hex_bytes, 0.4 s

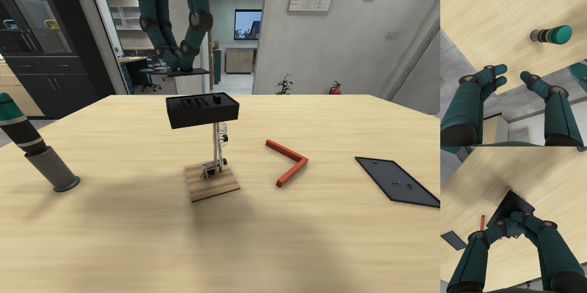R -55 17 241, 1 100 0, -85 0 53, 0, tips 0 -8 146, 12 4 145, -12 9 147. L -481 11 229, 0 100 0, 87 0 -50, 22, tips 0 20 145, 12 -19 146, -12 -19 147. Base. Head 0 35. Camera 278, 0 57 82, 100 0 0

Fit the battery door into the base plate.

7DD7C693F800800800FFF800800800800800800800800800800800800800800800D3B800800800800800800800800800800800800800800
